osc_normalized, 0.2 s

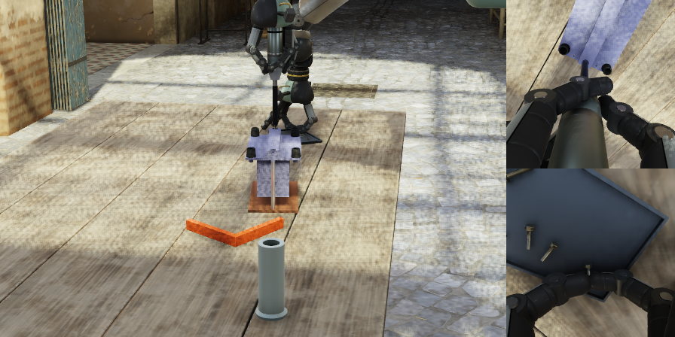R 515 -537 4, 2 -2 -100, 91 -42 3, 0, tips 0 -8 128, 23 93 137, 0 5 130, -23 89 139. L 501 -70 265, 1 2 -100, 87 50 2, 24, tips 0 14 143, 23 9 139, 0 -28 145, -23 -1 146. Camera 193 1647 568, 19 -94 -29, -98 -20 -1

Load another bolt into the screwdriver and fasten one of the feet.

[0.000, 0.000, 0.000, 0.000, 0.000, 0.000, 1.00, 0.000, 0.000, 0.000, 0.000, 0.000, 0.000, 0.000, 0.000, 0.000, 0.000, 0.000, 0.000, -0.003, 0.001, -0.006, 0.000, 0.000, 0.000, 0.86, 0.000, 0.000, 0.000, 0.000, 0.000, 0.000, 0.000, 0.000, 0.000, 0.000, 0.000, 0.000]
